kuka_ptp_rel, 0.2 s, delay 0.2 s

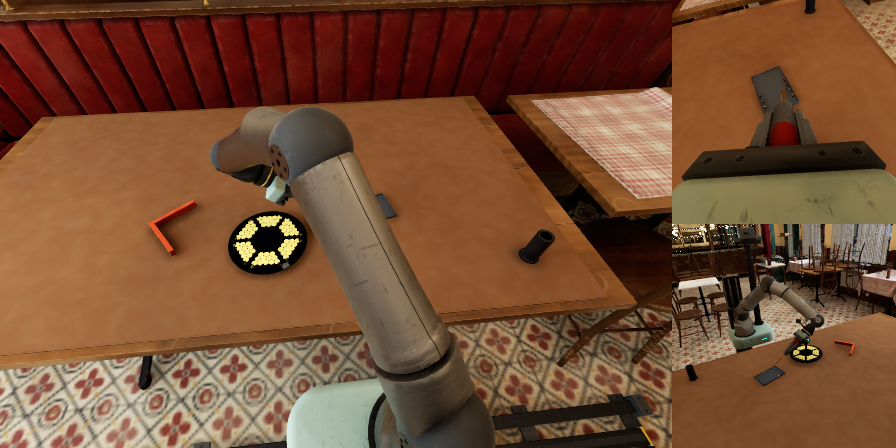R joints -26 46 8 81 -47 92 -34, 557 131 109, -3 -80 -60, -99 9 -7, 30. Torso joints 405. Base. Camera 9 141 652, 63 -7 -77, -12 -99 0

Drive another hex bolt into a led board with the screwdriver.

PTP_REL {A1 0.33, A2 6.64, A3 -2.16, A4 -7.63, A5 -0.71, A6 5.34, A7 -2.28}
GRIP(0.2)
